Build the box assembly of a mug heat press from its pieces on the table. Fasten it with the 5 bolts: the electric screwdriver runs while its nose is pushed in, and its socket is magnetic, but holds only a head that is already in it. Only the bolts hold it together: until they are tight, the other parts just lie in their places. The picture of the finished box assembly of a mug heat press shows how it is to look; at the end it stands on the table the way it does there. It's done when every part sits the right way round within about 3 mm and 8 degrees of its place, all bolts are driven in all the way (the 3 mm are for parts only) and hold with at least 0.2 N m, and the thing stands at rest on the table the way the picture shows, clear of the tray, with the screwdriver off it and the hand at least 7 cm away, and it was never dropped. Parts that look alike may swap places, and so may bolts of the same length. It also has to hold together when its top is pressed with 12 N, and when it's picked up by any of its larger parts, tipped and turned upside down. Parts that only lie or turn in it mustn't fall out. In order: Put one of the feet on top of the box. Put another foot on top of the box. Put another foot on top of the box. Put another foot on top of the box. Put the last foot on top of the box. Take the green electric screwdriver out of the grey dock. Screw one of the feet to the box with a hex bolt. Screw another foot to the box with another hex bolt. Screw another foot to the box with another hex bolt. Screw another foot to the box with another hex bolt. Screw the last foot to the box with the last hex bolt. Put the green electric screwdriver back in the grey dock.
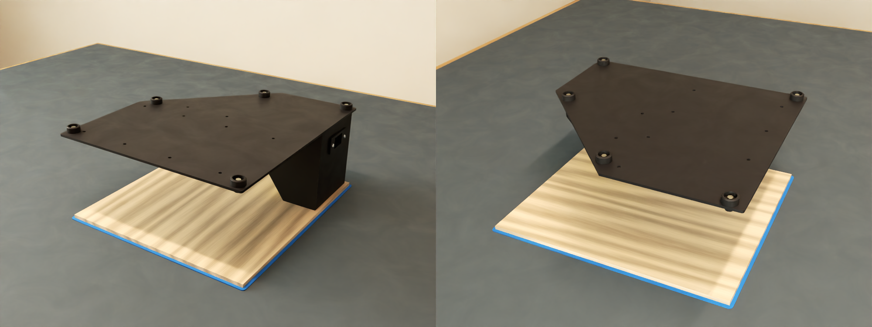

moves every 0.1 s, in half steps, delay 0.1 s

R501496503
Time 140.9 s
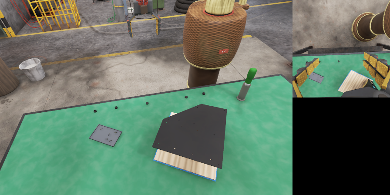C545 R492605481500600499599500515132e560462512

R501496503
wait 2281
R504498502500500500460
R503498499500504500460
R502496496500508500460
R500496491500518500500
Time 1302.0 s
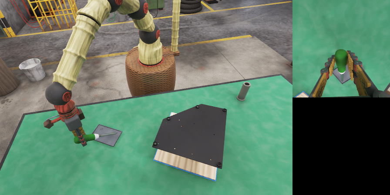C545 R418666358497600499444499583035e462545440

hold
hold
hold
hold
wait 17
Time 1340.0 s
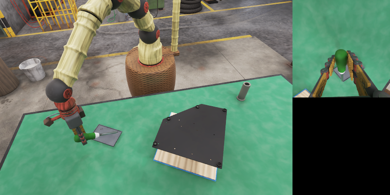C545 R422660356495600497444499583035e465541443

R571428482493498512500
R577426476492498514500
R581426473491500513500
R582426474491500513500
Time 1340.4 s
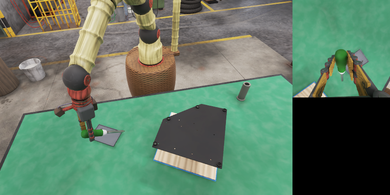C545 R437646352485599491444499583035e477533448

R581424476491498513500
R583426477491498513500
R583428477491498513500
R583430477491500513500
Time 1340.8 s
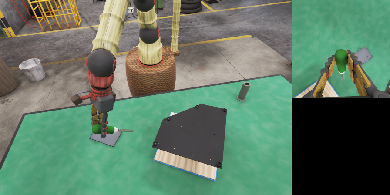C545 R454632346476596484443499582035e488526454

R583432477491500513500
R584432480490498515500
R586436481490498515500
R588440480488498514500
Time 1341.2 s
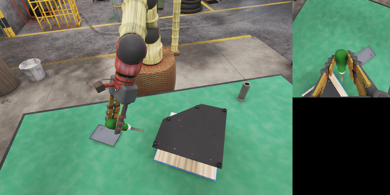C545 R471619342466591477443499582035e497523458

R591450479488500514500
R596462475489498517500
R601470473489498517500
R603478474489498517500
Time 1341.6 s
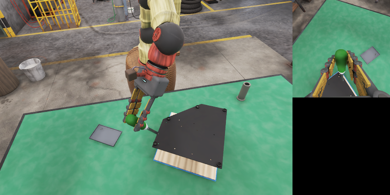C545 R490611336456585470442499581035e507523458

R602480476487498516500
R601480478487498516500
R600480479487498516500
R601484478487498516500
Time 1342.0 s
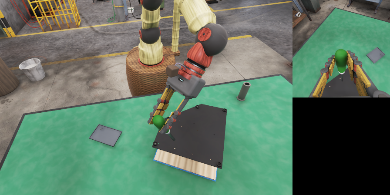C545 R512608331447576462441499581035e518527455

R603486479487498516500
R605488478487498516500
R605486480486498517500
R602486480488498518500
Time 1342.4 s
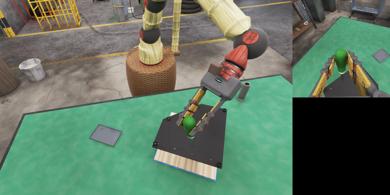C545 R534606326439566456441499581035e530534449

R599488481489498517500
R597492480487498516500
R585498482488498514500
R568506487489498512500
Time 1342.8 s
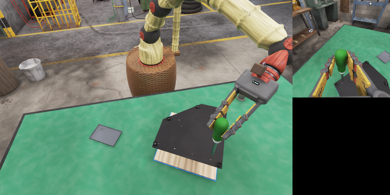C545 R554606322432554450440499580035e544544444

R545512493492498507500
R524516497495498504500
R506514501
R501514503
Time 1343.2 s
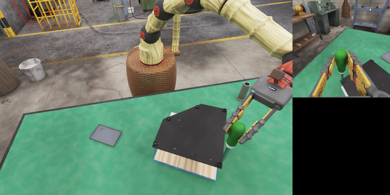C545 R561609321430550448440499580035e549550442

R498508504
R498504504
R498498504499500502500
hold
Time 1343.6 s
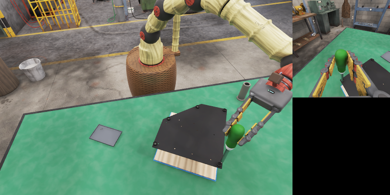C545 R561611321430549448440499580035e549550441

R499496502
hold
hold
hold
hold
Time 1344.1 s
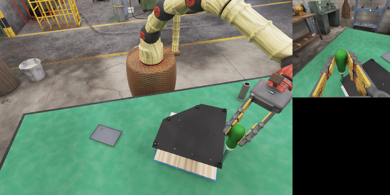C545 R561611321430549448440499580035e550551441

hold
hold
hold
hold
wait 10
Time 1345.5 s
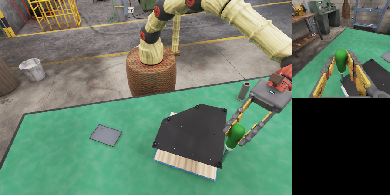C545 R561611321430549448440499580035e550551441

hold
hold
hold
hold
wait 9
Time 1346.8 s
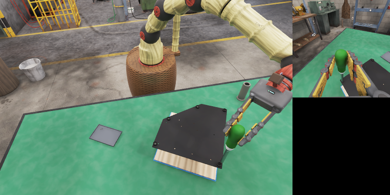C545 R561611321430549448440499580035e550551441

hold
hold
hold
hold
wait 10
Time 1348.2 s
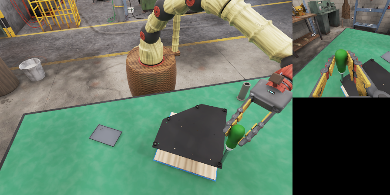C545 R561611321430549448440499580035e550551441

hold
hold
hold
hold
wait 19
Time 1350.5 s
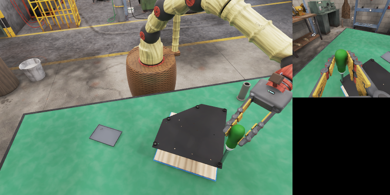C545 R561611321430549448440499580035e550551441

hold
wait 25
R495496502
R491498500
R488502500
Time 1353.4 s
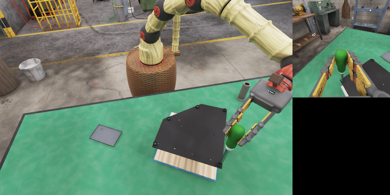C545 R561612321430549448440499580035e549551441

R491504500
R495502502
R498502504
hold
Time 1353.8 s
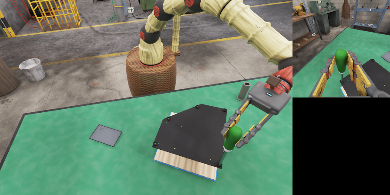C545 R560613320430549448440499580035e549551441

R498500504
hold
R498500504
hold
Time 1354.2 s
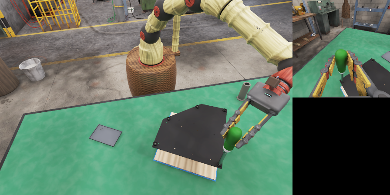C545 R560614321430549448440499580035e549551441

R498498504
hold
R496496503
hold
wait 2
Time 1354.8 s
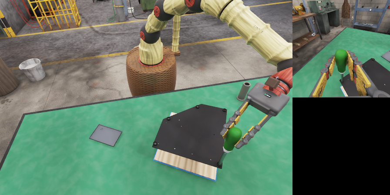C545 R560615321430549448440499580035e549551441

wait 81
R497496501
R497498501
hold
R497498501
hold
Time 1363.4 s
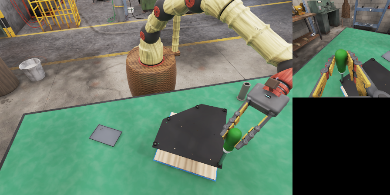C545 R560615320430549448440499580035e549552441

R496498503
R496498503
hold
hold
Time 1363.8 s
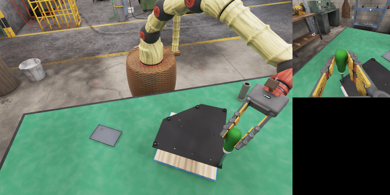C545 R560615320430549448440499580035e549552440

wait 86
R496500503
hold
R495500504
hold
R495500504
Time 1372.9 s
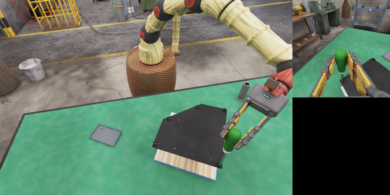C545 R560615321430549448440499580035e549552441

R495500504
hold
hold
R496498503
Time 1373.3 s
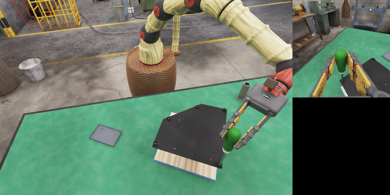C545 R560616321430549448440500580035e549551441

R497498501
hold
hold
hold
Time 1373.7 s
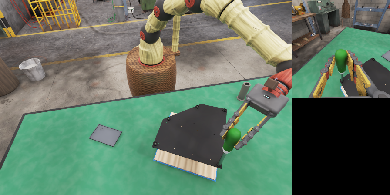C545 R560615321430549448440499580035e549552440

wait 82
R496500503
R496502503
R496504503
R496504503
R497506501
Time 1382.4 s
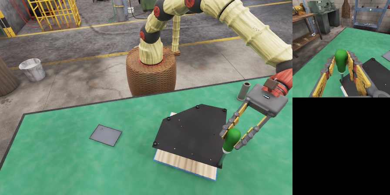C545 R560616321430549448440499580035e549552440

hold
R496506503
hold
hold
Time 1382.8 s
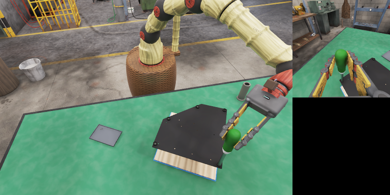C545 R560616321430549448440499580035e550552440

R497504501
hold
hold
R495504502
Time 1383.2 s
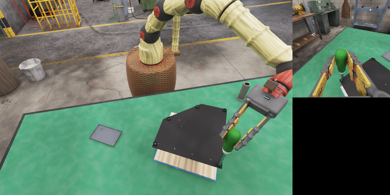C545 R560616321430549448440499580035e550552440

hold
hold
R496504503
hold
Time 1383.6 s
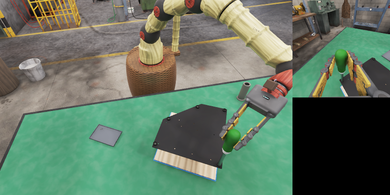C545 R560617321430549448440499580035e550552440

R496506503
hold
hold
hold
